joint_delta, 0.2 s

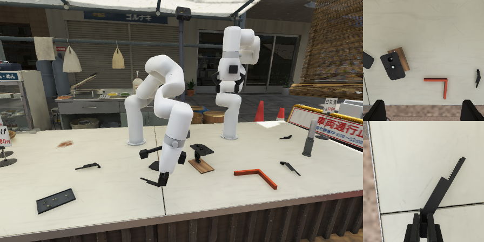R joints 57 46 -51 94 23 62 99, 619 -199 87, -3 -25 -97, -99 11 0, 9. L joints 45 -23 -10 114 -4 89 -144, 364 143 381, 0 0 -100, 0 100 0, 89. Camera 1206 -245 491, -94 18 -29, 18 98 2

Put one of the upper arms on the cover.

R506494499508497495494491
